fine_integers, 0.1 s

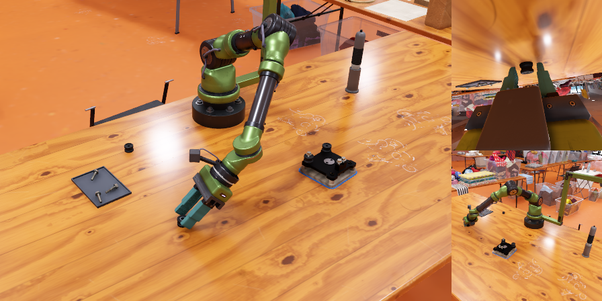R 383 -368 23, -18 -68 -71, 97 -26 0, 39. Camera 1199 -852 815, -68 50 -54, 59 81 1
38336,-36755,2278,20143,15494,-8314,3852

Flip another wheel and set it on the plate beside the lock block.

38335,-36755,1778,20142,15504,-8307,3856
